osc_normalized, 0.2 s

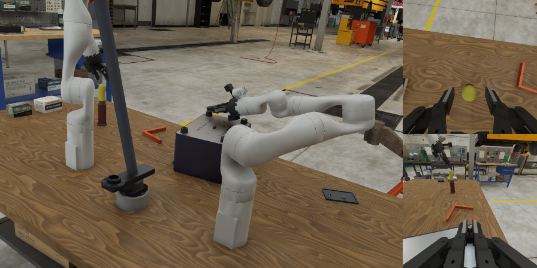R 541 72 195, 6 95 -30, 100 -5 3, 9. L 406 618 239, 49 8 -87, 16 -99 0, 57. Camera -730 -706 627, 79 51 -35, 57 -82 10

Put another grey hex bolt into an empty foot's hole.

[-0.006, -0.004, -0.002, 0.000, 0.000, 0.000, 0.82, 0.000, 0.000, 0.000, 0.000, 0.000, 0.000, -0.32]
